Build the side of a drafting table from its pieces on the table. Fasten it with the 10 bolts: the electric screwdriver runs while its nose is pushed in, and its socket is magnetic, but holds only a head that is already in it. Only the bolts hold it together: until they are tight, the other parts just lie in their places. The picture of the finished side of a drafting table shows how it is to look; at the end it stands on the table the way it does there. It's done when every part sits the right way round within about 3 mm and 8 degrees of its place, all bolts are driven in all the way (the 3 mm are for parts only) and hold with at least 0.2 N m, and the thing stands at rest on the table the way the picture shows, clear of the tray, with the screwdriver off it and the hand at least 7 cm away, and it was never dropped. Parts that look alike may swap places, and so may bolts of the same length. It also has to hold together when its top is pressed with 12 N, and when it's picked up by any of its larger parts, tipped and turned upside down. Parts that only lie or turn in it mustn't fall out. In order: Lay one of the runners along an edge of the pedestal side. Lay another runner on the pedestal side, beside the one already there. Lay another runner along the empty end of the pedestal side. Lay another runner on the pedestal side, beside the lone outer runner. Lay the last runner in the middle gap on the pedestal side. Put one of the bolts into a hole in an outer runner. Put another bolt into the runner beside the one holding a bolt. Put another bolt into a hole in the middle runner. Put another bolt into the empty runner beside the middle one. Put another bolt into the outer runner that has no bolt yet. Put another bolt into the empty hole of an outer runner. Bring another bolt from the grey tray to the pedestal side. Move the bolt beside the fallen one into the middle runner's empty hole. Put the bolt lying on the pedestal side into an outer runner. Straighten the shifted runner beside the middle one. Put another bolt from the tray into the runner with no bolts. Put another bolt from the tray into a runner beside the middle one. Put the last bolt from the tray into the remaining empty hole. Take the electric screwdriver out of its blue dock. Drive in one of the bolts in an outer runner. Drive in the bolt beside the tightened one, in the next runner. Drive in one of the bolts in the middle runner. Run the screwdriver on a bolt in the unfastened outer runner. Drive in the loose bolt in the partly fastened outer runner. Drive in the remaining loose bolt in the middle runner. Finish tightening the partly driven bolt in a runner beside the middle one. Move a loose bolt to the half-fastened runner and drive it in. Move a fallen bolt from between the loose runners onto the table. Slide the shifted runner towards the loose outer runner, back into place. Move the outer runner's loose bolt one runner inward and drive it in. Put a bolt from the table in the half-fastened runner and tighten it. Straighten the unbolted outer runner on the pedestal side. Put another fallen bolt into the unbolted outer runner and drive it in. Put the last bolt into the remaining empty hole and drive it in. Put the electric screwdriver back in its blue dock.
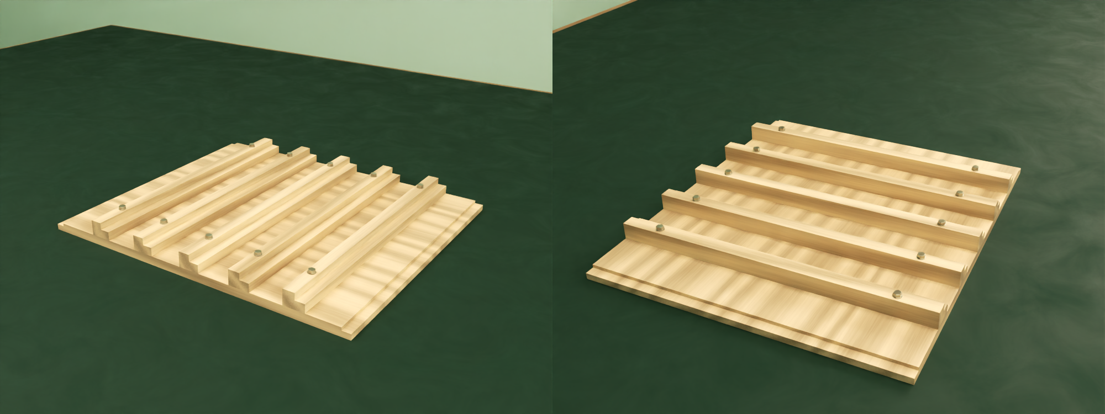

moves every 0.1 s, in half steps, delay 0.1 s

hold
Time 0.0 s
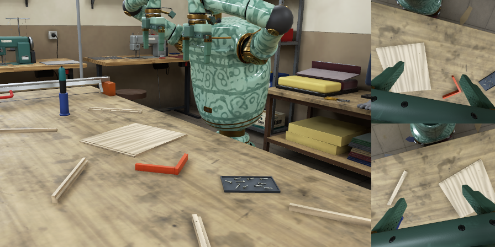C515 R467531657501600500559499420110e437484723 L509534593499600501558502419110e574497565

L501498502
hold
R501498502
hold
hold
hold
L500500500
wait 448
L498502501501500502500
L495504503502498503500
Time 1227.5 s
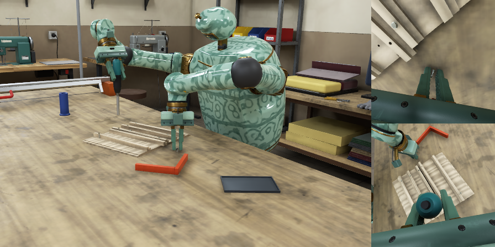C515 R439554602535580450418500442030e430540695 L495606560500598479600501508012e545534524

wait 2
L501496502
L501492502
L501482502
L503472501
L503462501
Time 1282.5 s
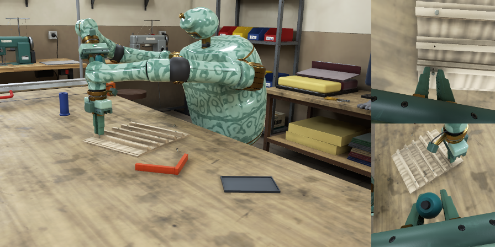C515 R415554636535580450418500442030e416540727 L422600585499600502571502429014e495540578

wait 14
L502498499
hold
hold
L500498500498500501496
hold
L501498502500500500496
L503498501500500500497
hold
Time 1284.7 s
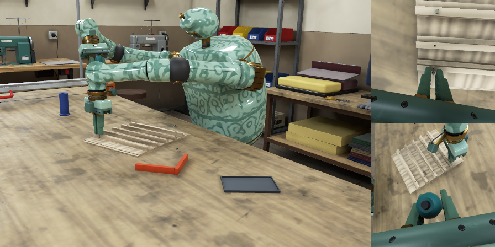C515 R415554636535580450418500442030e416540727 L422600585499600501571502429010e495540578

hold
L501498502500500500497
hold
hold
hold
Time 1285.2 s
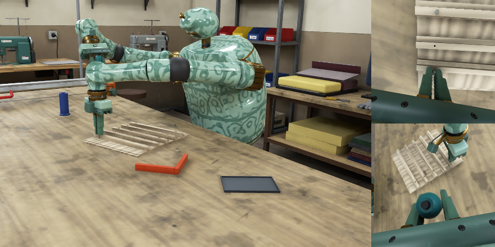C515 R415554636535580450418500442030e416540727 L422600585499600501571502429006e495540578

hold
hold
hold
hold
hold
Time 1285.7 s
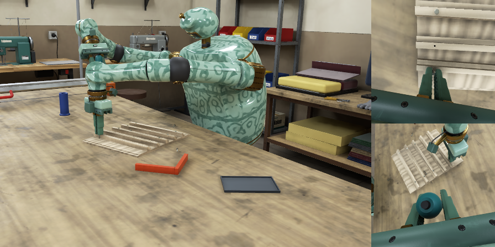C515 R415554636535580450418500442030e416540727 L422600585499600501571502429006e495540578

L500498500501492502500
L500498500501480502500
L501498502500466500500
L501498502500452500500
L503498501500436500500
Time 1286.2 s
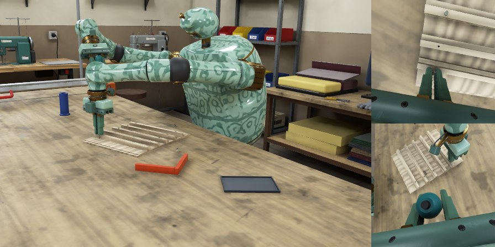C515 R415554636535580450418500442030e416540727 L422600584499600501582502444006e495540578

L503498501500426500500
L503498501500422500500
L503498501500422500500
L503498501500420500500e501510497
L501498502500422500500
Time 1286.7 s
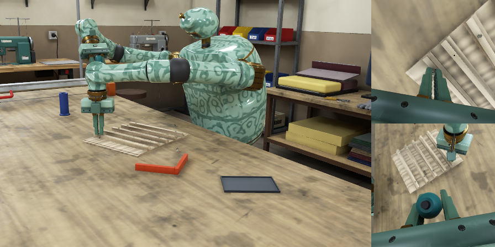C515 R415554636535580450418500442030e416540727 L423600584498600500600502508006e495541577

L501498502500422500500
L503498501500420500500
L503498501500420500500
L503498501500422500500
L501498502500422500500
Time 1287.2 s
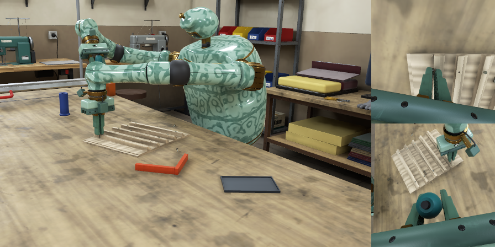C515 R415554636535580450418500442030e416540727 L424600584499600499569501572006e495542577

L501498502500422500500
L503498501498420501500
L503498501500420500500
L503498501500422500500
L501498502499420498500
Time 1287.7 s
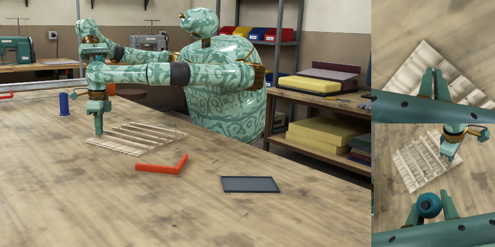C515 R415554636535580450418500442030e416540727 L425600585500600499503501600006e495543577

L501498502499420498500
L501498502500420500500
L503498501500422500500
L503498501500422500500
L503498501500422500500
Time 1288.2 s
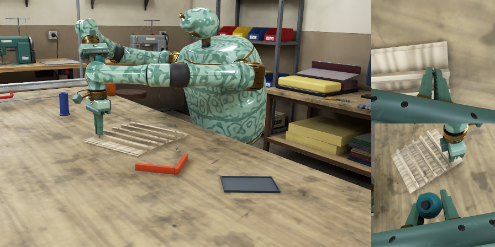C515 R415554636535580450418500442030e416540727 L424600586501600499436501577006e495544577

L503498501500422500500e501512497
L501498502500420500500
L501498502500420500500
L503498501500420500500
L503498501500422500500
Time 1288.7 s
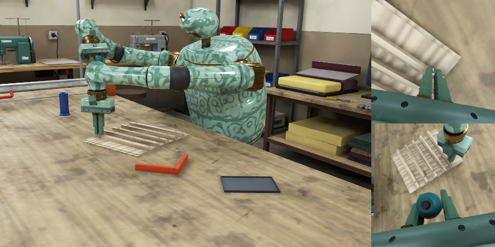C515 R415554636535580450418500442030e416540727 L424600587502600501401501515006e495546576

L503498501500422500500
L501498502500420500500
L501498502500420500500
L501498502500420500500
L503498501500420500500
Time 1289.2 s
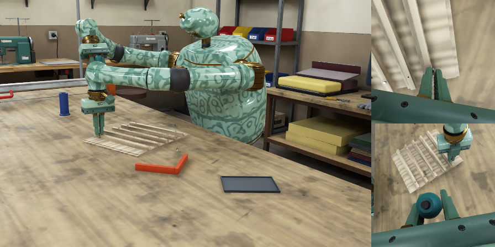C515 R415554636535580450418500442030e416540727 L423600587501600501416502446006e495548576

L502498499500422500500
L500498500500430500500
L500498500500440500500
L500498500500456500500
L502498499500470500500
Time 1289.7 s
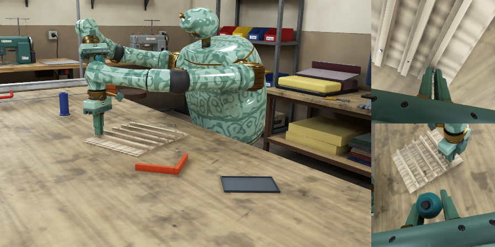C515 R415554636535580450418500442030e416540727 L422600586501600502464502407006e495549577

L502498499500484500500
hold
hold
hold
hold
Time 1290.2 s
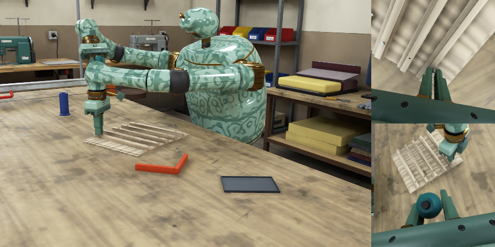C515 R415554636535580450418500442030e416540727 L422600586501600502474503403006e495549577

hold
hold
L501498502
L501496502
hold
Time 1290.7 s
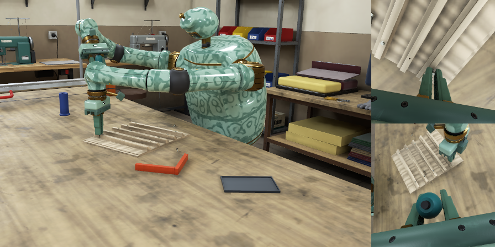C515 R415554636535580450418500442030e416540727 L422600586501600502474502403006e495549577

hold
hold
hold
hold
hold
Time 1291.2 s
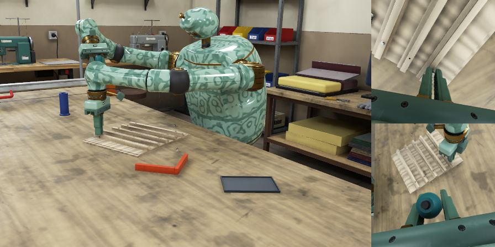C515 R415554636535580450418500442030e416540727 L422600586501600502474502403006e495549577

hold
hold
hold
hold
hold
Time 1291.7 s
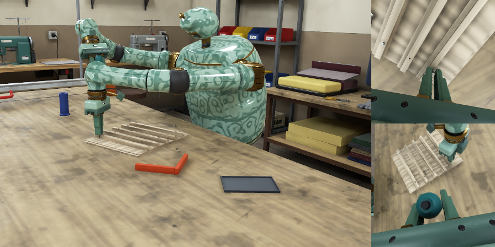C515 R415554636535580450418500442030e416540727 L422600586501600502474502404006e495549577

hold
hold
hold
hold
hold
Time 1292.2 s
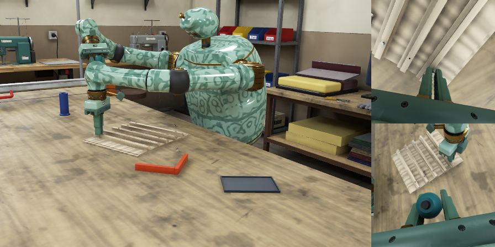C515 R415554636535580450418500442030e416540727 L422600586501600502474502404006e495549577

hold
hold
hold
hold
hold
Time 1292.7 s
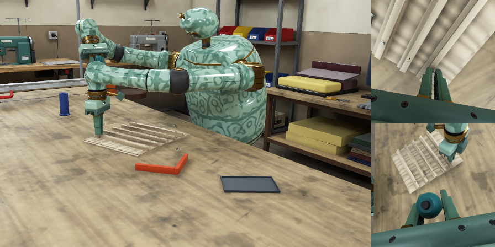C515 R415554636535580450418500442030e416540727 L422600586501600502474502404006e495549577

hold
hold
hold
hold
hold
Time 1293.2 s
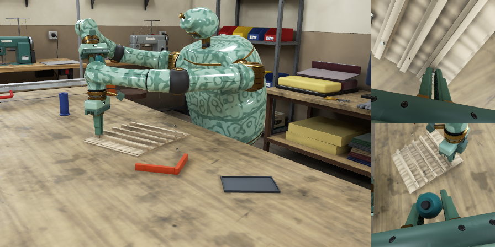C515 R415554636535580450418500442030e416540727 L422600586501600502474502404006e495549577

hold
hold
hold
hold
hold
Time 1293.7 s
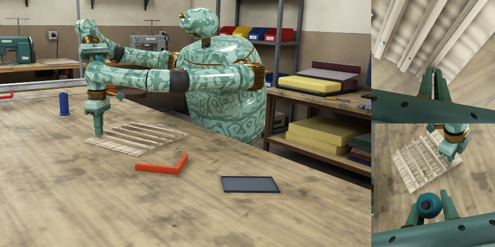C515 R415554636535580450418500442030e416540727 L422600586501600502474502404006e495549577

hold
hold
hold
hold
hold
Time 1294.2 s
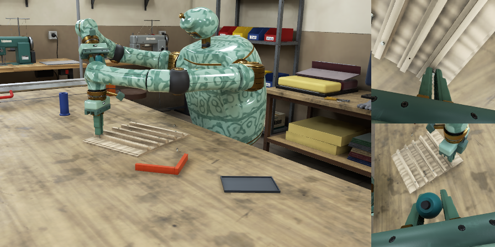C515 R415554636535580450418500442030e416540727 L422600586501600502474502404006e495549577

hold
hold
hold
hold
hold
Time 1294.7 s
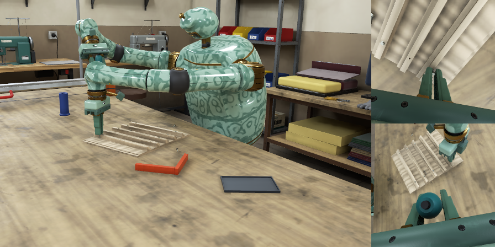C515 R415554636535580450418500442030e416540727 L422600586501600502474502404006e495549577

hold
hold
hold
L503498501
hold
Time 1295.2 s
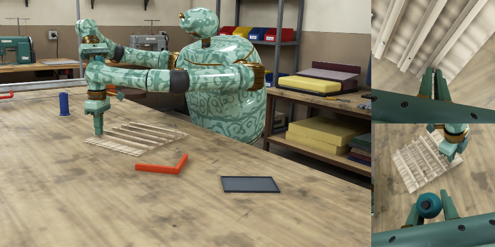C515 R415554636535580450418500442030e416540727 L422600586501600502474502404006e495549577

L501498502500500500508
hold
hold
L502498499
hold
hold
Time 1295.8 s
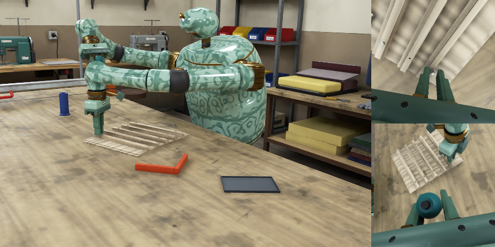C515 R415554636535580450418500442030e416540727 L422600586501600502474502404014e495549577

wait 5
L501498502501506502500
L501498502501516502500
L503498501498534501500
L503498501498554501500
L503498501500572500500
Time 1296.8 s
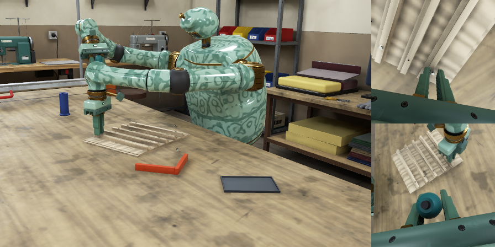C515 R415554636535580450418500442030e416540727 L422600586500600502462502408014e495549576

L502498499500588500500
L500498500500596500500
L501498502500600500500
L501498502500602500500
L503498501500602500500
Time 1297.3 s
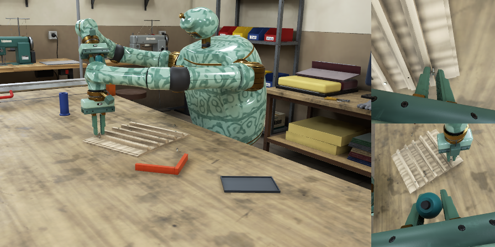C515 R415554636535580450418500442030e416540727 L423600587502600502407502462014e495547576

L503498501500602500500
L501498502500602500500e500500500
L500496500500602500500
L500498500500602500500
L501496502499602503500
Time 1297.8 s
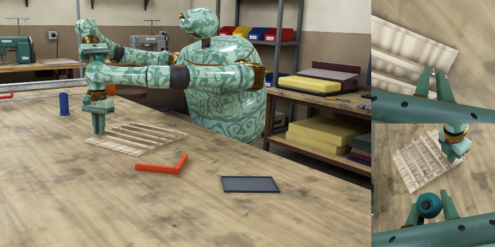C515 R415554636535580450418500442030e416541726 L424600587502600500415502552014e495546577

L502498503501602502500
L503498501500602500500
L502498499500602500500
L500498500500602500500
L500498500500602500500
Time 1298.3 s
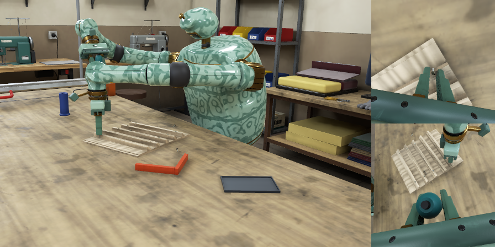C515 R415554636535580450418500442030e416541726 L425600585500600499492501600014e495544577

L501498502500602500500
L503498501500602500500
L503498501500602500500
L501498502500602500500
L500498500500602500500
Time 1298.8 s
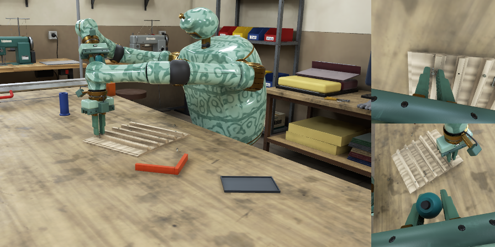C515 R415554636535580450418500442030e416541726 L424600584499600499575502566014e495542577

L500498500500602500500
L503498501500602500500
L503498501502602499500
L502498499502598499500
L501498502500586500500
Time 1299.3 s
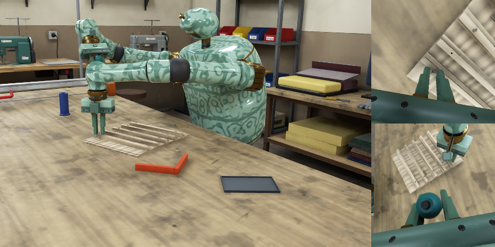C515 R415554636535580450418500442030e416541726 L423600584498600500598502479014e495540577

L501498502500568500500
L503498501500548500500
L503498501500530500500
hold
hold
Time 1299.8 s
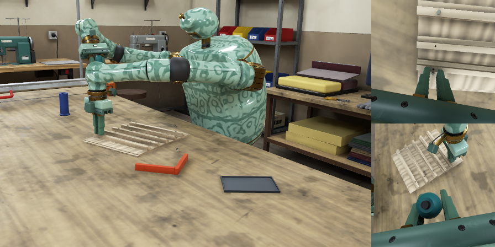C515 R415554636535580450418500442030e416541726 L422600585499600501571502430014e495540578

hold
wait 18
L500498500
hold
hold
L501498502500500500496
